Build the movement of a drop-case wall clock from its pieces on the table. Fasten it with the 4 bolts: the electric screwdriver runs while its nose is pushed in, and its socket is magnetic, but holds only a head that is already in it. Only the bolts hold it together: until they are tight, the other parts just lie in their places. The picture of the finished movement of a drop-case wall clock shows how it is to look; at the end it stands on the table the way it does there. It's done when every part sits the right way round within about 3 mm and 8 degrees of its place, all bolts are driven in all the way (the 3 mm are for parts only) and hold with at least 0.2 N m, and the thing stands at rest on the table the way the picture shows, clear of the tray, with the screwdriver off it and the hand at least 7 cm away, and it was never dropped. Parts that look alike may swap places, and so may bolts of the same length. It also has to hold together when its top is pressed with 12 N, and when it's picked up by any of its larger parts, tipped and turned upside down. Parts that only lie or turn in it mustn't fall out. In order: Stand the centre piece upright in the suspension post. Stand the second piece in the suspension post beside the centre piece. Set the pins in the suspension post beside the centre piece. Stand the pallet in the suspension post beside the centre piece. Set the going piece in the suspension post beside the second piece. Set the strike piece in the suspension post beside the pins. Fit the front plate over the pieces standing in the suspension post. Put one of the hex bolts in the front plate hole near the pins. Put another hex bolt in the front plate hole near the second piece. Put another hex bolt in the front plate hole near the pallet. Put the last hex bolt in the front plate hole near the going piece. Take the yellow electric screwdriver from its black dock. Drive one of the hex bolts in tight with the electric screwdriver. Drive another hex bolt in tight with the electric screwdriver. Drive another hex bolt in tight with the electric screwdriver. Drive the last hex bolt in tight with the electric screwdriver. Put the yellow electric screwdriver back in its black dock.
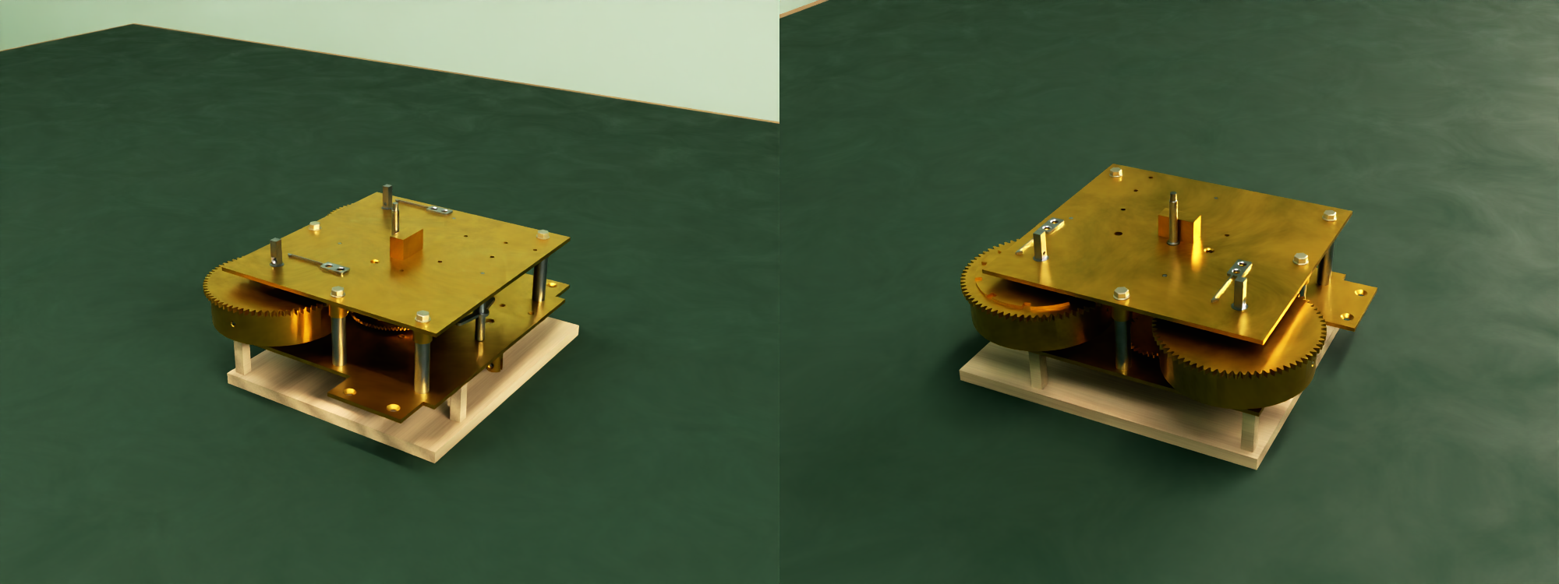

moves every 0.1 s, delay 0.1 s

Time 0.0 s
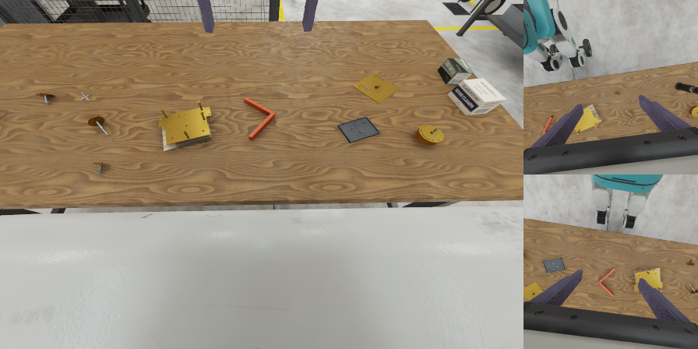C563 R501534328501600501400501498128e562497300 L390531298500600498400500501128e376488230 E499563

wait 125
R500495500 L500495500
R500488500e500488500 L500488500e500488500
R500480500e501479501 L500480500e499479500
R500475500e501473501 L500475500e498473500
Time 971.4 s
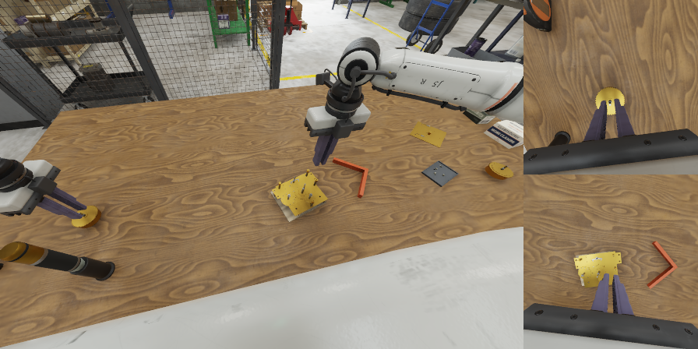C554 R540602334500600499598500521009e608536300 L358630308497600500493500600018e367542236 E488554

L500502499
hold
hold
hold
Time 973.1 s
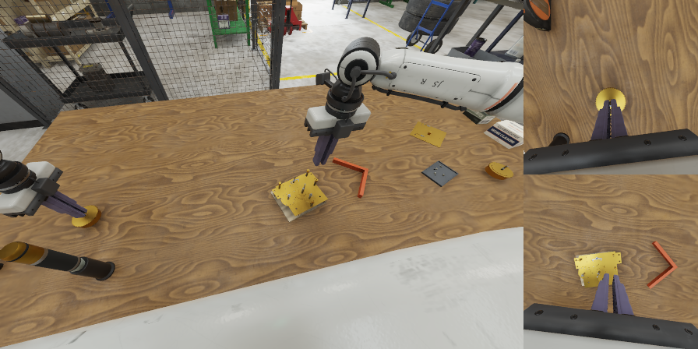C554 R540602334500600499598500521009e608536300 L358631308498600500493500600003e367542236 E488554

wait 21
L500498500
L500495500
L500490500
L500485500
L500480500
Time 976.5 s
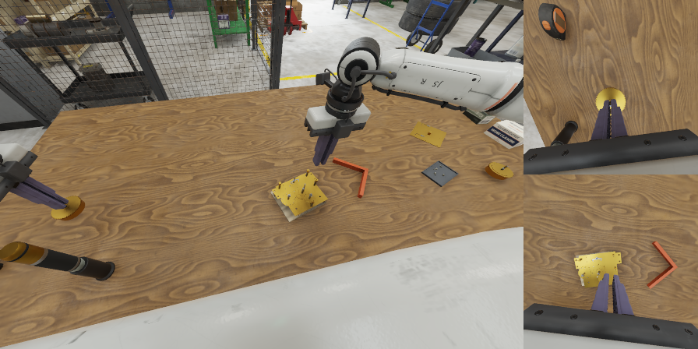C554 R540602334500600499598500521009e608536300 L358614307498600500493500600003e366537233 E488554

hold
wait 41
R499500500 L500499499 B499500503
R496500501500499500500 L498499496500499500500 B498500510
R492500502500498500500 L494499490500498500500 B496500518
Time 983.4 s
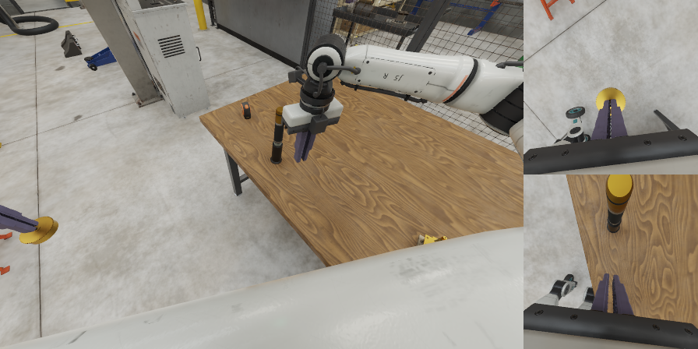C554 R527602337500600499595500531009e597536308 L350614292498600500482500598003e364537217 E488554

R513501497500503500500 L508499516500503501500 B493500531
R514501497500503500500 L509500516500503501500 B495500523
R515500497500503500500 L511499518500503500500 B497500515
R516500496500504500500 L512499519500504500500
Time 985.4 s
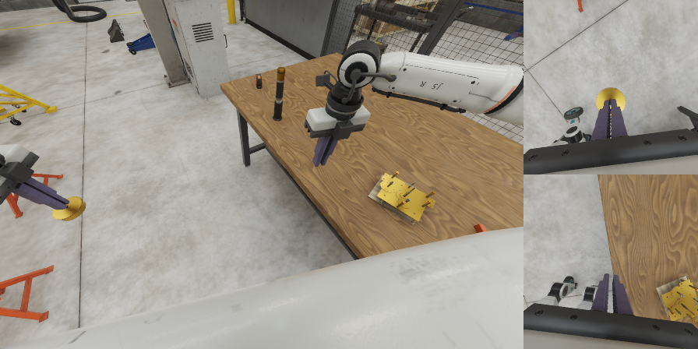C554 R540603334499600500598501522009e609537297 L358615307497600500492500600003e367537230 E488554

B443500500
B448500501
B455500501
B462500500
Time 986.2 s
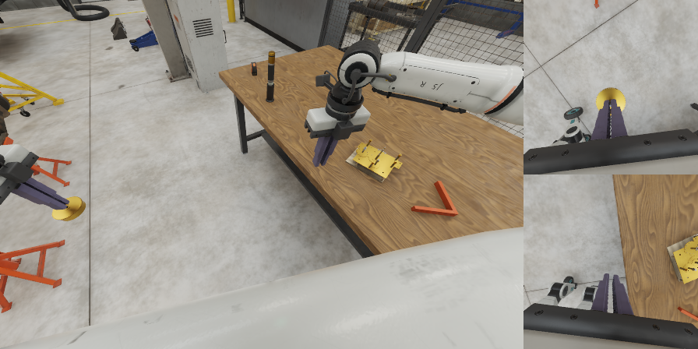C554 R540603334499600500598501522009e609537300 L358615307497600500492499600003e366538233 E488554

R502501500499501500500 L501500503499501500500 B502500495
R505500499499502500500 L504500507500502500500 B505500487
R510500498500503500500 L508499512500502500500 B508500479
R513500496500503500500 L510499515500503500500 B511499472
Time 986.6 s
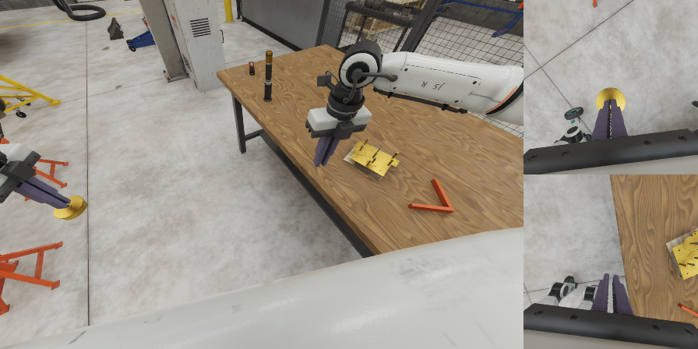C554 R541603334499600499598501520009e611537298 L359615309498600500494500600003e367538237 E488554

R514501495500503500500 L512499516500504500500 B513499464
R514501495500503500500 L512499516500503501500 B516499457
R513500494500503500500 L511499516500503501500 B519500451
R512500495500503500500 L510499516500503500500 B521499445
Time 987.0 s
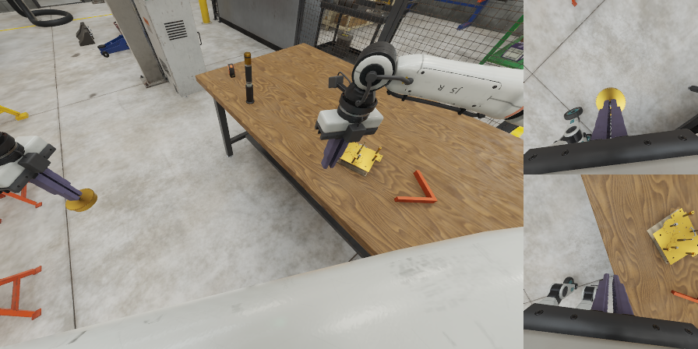C554 R547603332499600500599501515009e616537293 L364615316497600500499500600003e369538246 E488554

R511501495499503500500 L510500514500503500500 B523499439
R512500495499503500500 L511499513501503500500 B525498433
R511500495500503499500 L509499512501503500500 B527498429
R509500496 L508499510 B528498426
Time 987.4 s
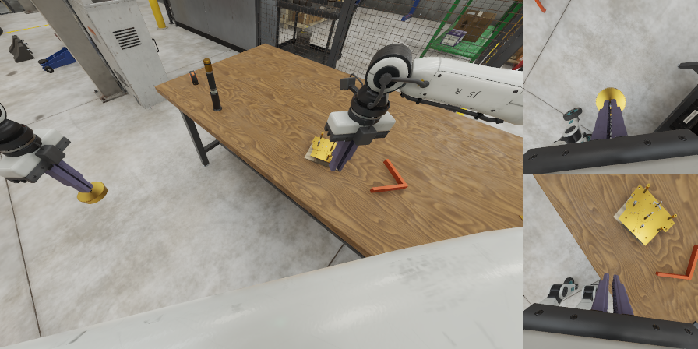C554 R552603330499600499599501510009e620537288 L369615322498600500503500600003e372539253 E488554

R507500497500501500500 L506499508500501501500e504496509 B529498423
R506500497500502500500 L506499507500502501500 B530498420
R505501497 L506499506 B531498418
R504501498 L504499504500501500500 B532498418
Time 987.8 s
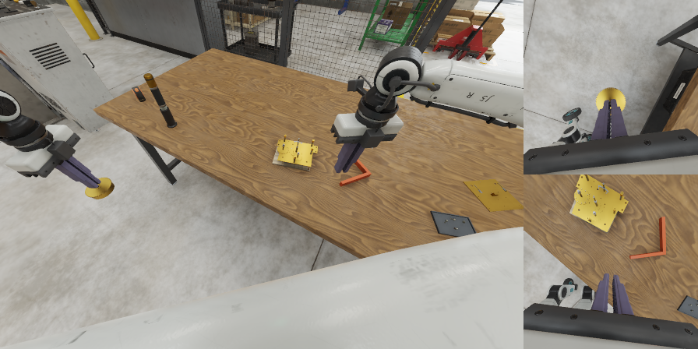C554 R555603328500600500600500508009e622537286 L371616326497600500506500600003e374539257 E488554

L502499503 B531497418
B531497419
L500499499 B530498421
R499500500 L498499497 B529498423
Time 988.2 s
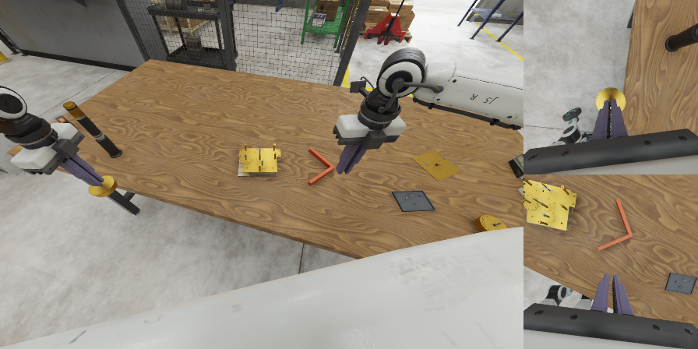C554 R555603328500600500600500508009e623537285 L372615327497600500507500600003e374539257 E488554

R497499501 L497499496501499500500 B528498425
R496500502500499500500 L497498495 B527498429
R495500503 L495499494500499500500 B525499434
R493500503500498500500 L493499491500498500500 B523499439
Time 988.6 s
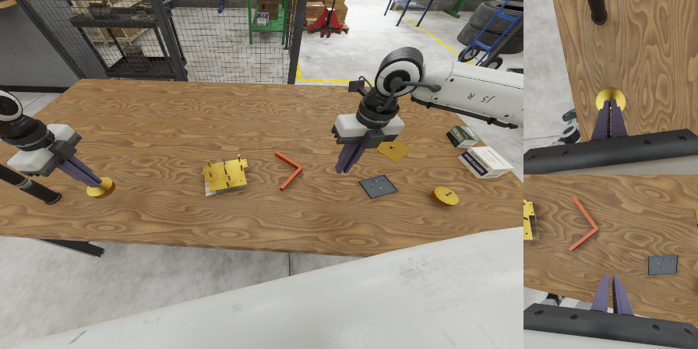C554 R554603329500600500600500508009e621537287 L371615325497600500506500600003e373539254 E488554

R491499503500498500500 L492499489500497500500 B521499445
R491500504500498500500 L492499489 B519499451
R490500505500497500500 L491499488500498500500 B517499457
R489500504500497500500 L490499487500497500500 B514500464
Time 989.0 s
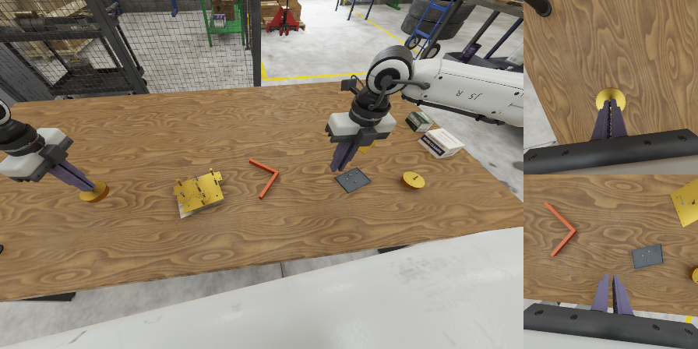C554 R550603330500600499599500511009e618537291 L367615321497600500502500600003e371538248 E488554

R488499504500497500500 L489499485500496500500 B510500472
R487499505500497500500 L489500484500497500500 B507500480
R486499505500496500500 L489499483500497500500 B505500488
R486500505500496500500 L489499483500496499500 B502500495
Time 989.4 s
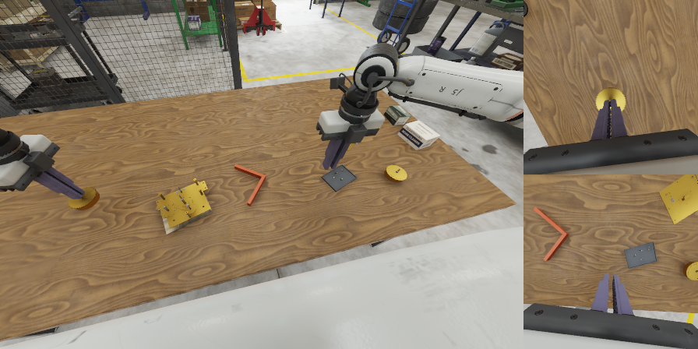C554 R545603332500600499599500516009e612537297 L363615314497600500497500600003e368538239 E488554

R487500505500497500500 L489499484500497499500
R490500503501498500500 L492499487500498500500
R494500502 L496499493
R498500501500499500500 L498500497500499500500
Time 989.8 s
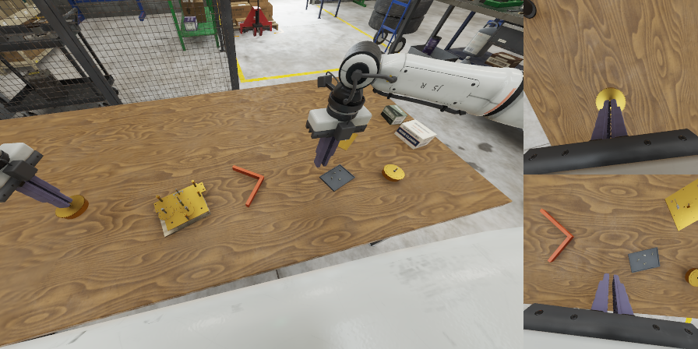C554 R540603334500600499598500520009e609538300 L359615308498600500493500600003e366538233 E488554

hold
R499500500 L499499499
hold
R500500500 L500499500
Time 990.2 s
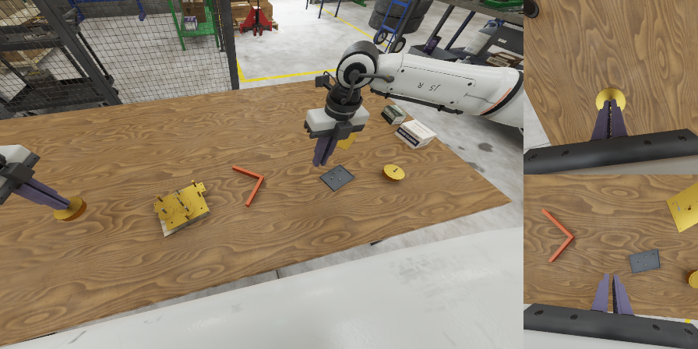C554 R539603334500600499598500521009e608538300 L358616307498600500493500600003e366538233 E488554

hold
R500500500
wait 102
R498499499 L502497500500501500500
R493498499500500500540 L505494500500502500500
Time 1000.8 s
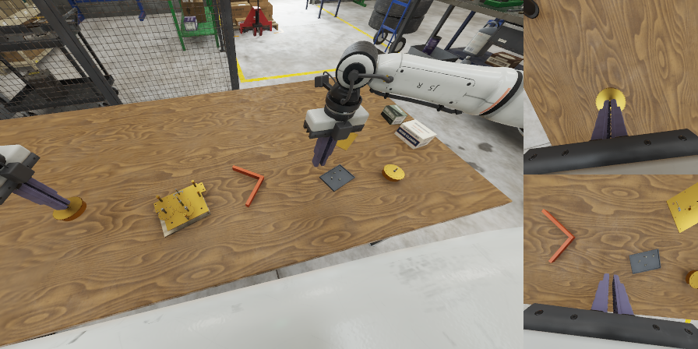C554 R539603334500600499598500521009e608538300 L358615307498600500493500600003e366538233 E488554

R485496499500500500540 L511488501500504500500
R477495498500500500540 L517483503500506500500
R470493496500500500540 L523477503500509500500
R463491494500500500540 L529471503500512500500
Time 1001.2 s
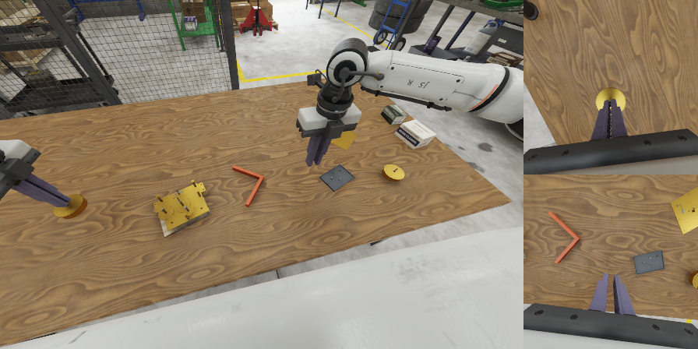C554 R531601333500600499598500521035e601537305 L364610308497600500500500600003e366536233 E488554

R459490495500500500540 L536470503499513501500
R458490497500500500540 L542473503499514501500
R462492498500500500540 L545479503499515500500
R468494497500500501531 L548484502499517500500e505493515
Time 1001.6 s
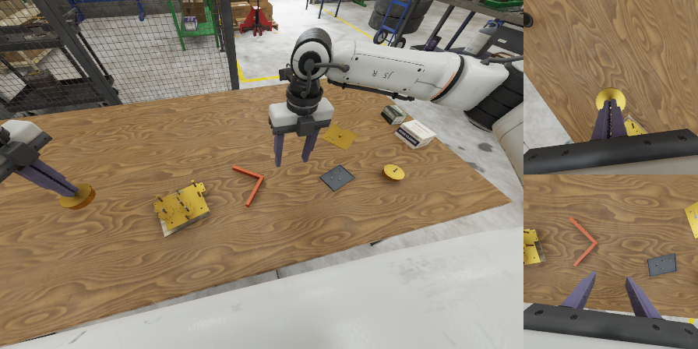C554 R514597332501600499598500521090e586536313 L381598310496600500521500598003e367534237 E488554

R477496498 L550491503499517500500
R485497499 L552497504499518500500
R492498499 L553500504499518500500
L552500504499518500500e513497528
